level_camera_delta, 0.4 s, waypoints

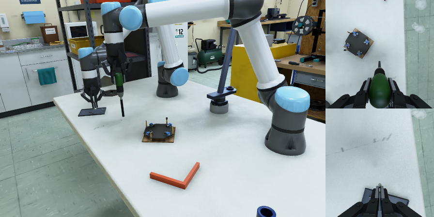R -390 456 1201, 2 100 -5, -93 0 -38, 2. L -202 263 996, -1 100 0, -88 -1 -48, 36. Camera 1295, -2 38 92, 100 5 0

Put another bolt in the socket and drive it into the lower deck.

R533499429465455477499 L500499500500501500490
